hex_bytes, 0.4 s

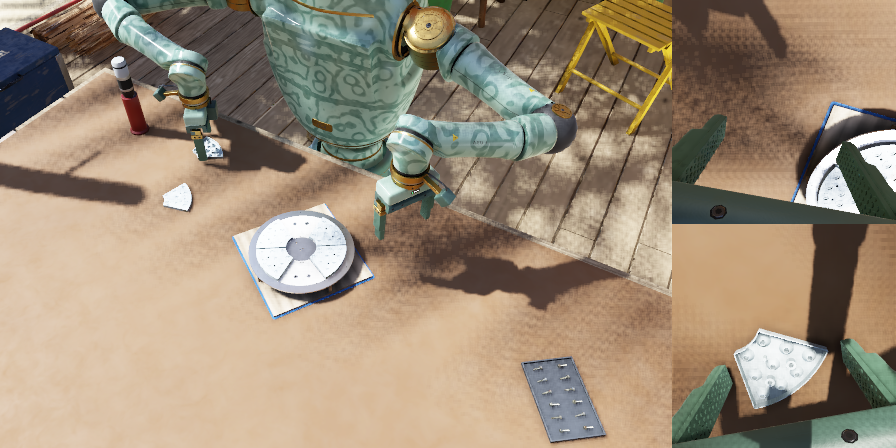R -326 953 1121, 0 100 0, -5 0 100, 96. L 130 855 766, 0 100 0, -87 0 -50, 96. Base. Camera 976, 0 75 66, 100 0 0

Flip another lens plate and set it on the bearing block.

80980285A8008008002158008008008008008001F9800800800
